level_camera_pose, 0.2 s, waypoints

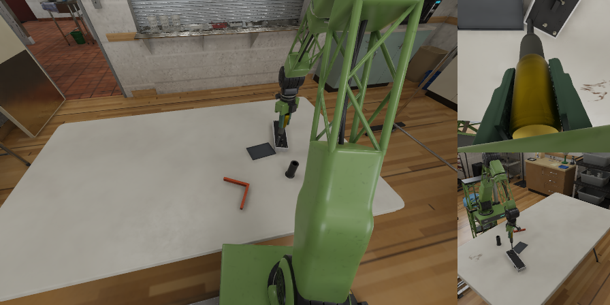R 281 561 691, 8 99 -12, 82 0 57, 34. Base. Head 2 48. Camera 747, 0 74 67, 100 0 0
R570640423508599488582500557034 B500500500 E500500

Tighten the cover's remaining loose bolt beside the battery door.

R571642423508599488582500557025
